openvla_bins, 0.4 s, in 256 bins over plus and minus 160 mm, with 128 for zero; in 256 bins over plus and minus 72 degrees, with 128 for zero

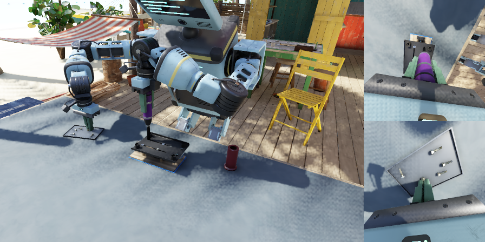R -416 30 1081, -1 86 51, -91 -23 36, 3. L -127 -51 878, -5 88 47, 47 -40 79, 33. Base. Camera 566, 4 -88 -47

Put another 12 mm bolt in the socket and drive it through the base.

129 114 120 128 127 128 0 129 112 120 128 128 128 1 128 128 128
